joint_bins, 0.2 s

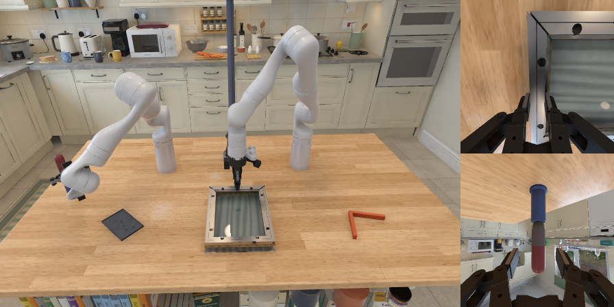R joints 6 56 38 97 28 69 48, 324 -652 161, -70 -58 -42, 64 -77 0, 60. L joints 28 38 -39 115 39 39 -1, 289 12 70, 2 -1 -100, 100 -1 2, 23. Camera 1246 -21 798, -86 1 -52, 2 100 -2

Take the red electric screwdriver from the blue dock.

128 128 128 128 128 128 128 180 128 129 129 129 129 127 128 0
